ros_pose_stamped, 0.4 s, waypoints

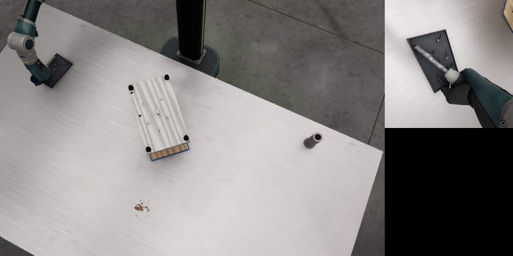R 617 -408 26, 45 -45 -77, -11 83 -54, 0, tips 35 64 102, 20 37 68, 6 36 68, -9 32 65, -21 30 62. Base. Camera 885 477 1310, -28 -13 -95, -44 90 1
pose: {position: {x: 0.6166, y: -0.4084, z: 0.0259}, orientation: {x: -0.116, y: 0.935, z: -0.265, w: 0.207}}
gripper: {position: 0.0000}
thumb: {thumb_x: 0.0351, thumb_y: 0.0637, thumb_z: 0.1025}
index: {index_x: 0.0198, index_y: 0.0375, index_z: 0.0682}
middle: {middle_x: 0.0056, middle_y: 0.0363, middle_z: 0.0682}
ring: {ring_x: -0.0093, ring_y: 0.0322, ring_z: 0.0646}
little: {little_x: -0.0215, little_y: 0.0304, little_z: 0.0623}
base: {forward: 0.0000, left: 0.0000, turn_left: 0.000}

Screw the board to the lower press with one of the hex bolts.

pose: {position: {x: 0.6177, y: -0.4067, z: 0.0259}, orientation: {x: -0.117, y: 0.935, z: -0.264, w: 0.205}}
thumb: {thumb_x: 0.0345, thumb_y: 0.0654, thumb_z: 0.1014}
index: {index_x: 0.0203, index_y: 0.0444, index_z: 0.0582}
middle: {middle_x: 0.0050, middle_y: 0.0433, middle_z: 0.0573}
ring: {ring_x: -0.0101, ring_y: 0.0402, ring_z: 0.0506}
little: {little_x: -0.0219, little_y: 0.0393, little_z: 0.0478}
